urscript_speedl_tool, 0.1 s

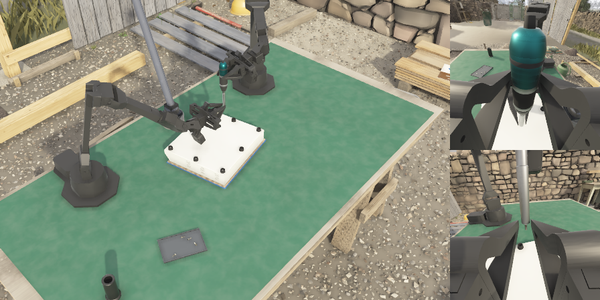R -25 1080 1430, 71 10 70, 70 0 -71, 17. L -21 938 1432, -78 24 -58, -59 0 80, 31. Camera 1271, -1 67 74, 100 1 0

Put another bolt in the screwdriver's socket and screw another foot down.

speedl(in_tool([0.003, -0.002, 0.000, 0.00, 0.03, -0.03]), a=5) # right
rq_move(191) # right
speedl(in_tool([-0.010, -0.001, 0.001, 0.02, -0.03, -0.03]), a=5) # left
rq_move(152) # left
